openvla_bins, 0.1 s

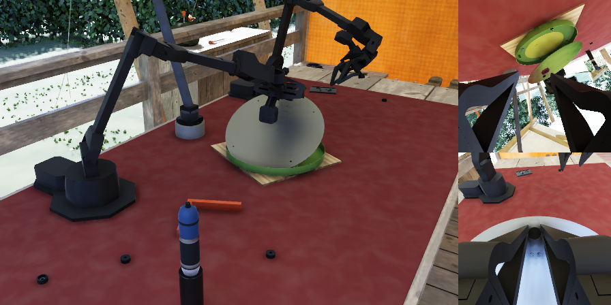R 182 -176 1353, 40 14 90, 88 22 -43, 15. L 353 -236 1454, -71 68 -18, 27 2 -96, 42. Camera 589, 0 -90 -43

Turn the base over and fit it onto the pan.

130 136 136 117 126 132 42 140 126 141 129 140 122 162
